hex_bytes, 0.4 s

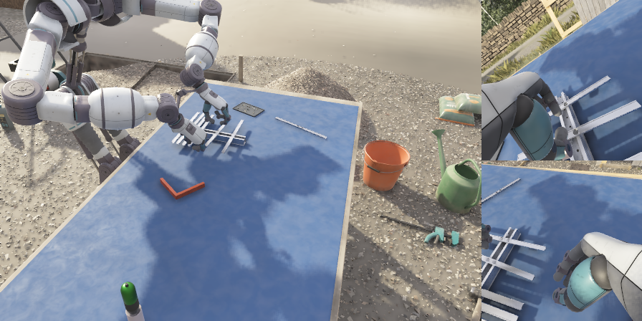R -186 848 1275, -18 82 54, 88 38 -28, 12, tips 21 42 153, 33 74 155, 9 74 154. L -96 884 1493, 4 100 -1, -95 4 30, 12, tips 24 -36 133, 26 -81 135, 9 -55 92. Base. Camera 968, 1 59 81, 100 -2 0

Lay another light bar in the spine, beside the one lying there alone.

800800800800800800E548008008008008008008008008007E97FF7CB800800800E5B800800800800800800800800800800800800
